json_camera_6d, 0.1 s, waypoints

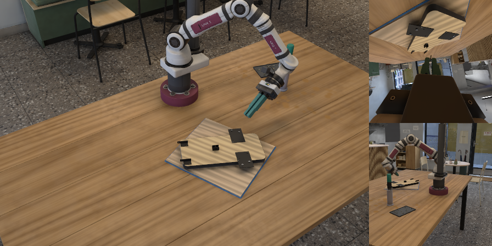R 238 -35 1433, -63 77 -8, 53 35 -77, 6. Camera 1045, 0 -76 -65
{"arm": {"position": [0.238, -0.035, 1.433], "rotation": [0.565, 0.531, 0.631, 0.530, 0.353, -0.771], "gripper": 0.006}}

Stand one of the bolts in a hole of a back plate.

{"arm": {"position": [0.234, 0.012, 1.407], "rotation": [0.452, 0.564, 0.691, 0.569, 0.414, -0.710], "gripper": 0.000}}
